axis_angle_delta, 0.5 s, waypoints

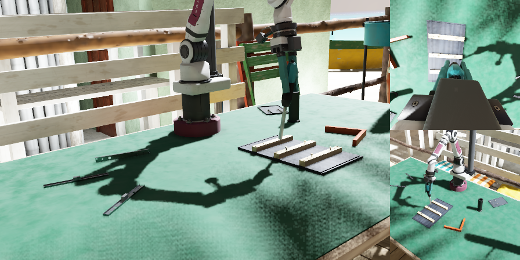R 422 14 200, 20 -6 -98, 1 -100 6, 27. Camera 1164 -851 396, -78 56 -26, 60 80 -5

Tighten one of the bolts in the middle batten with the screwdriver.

position: 1.0 -1.1 -0.2; rotation: 0.36 -0.93 -0.03 8.4; gripper: 0.0
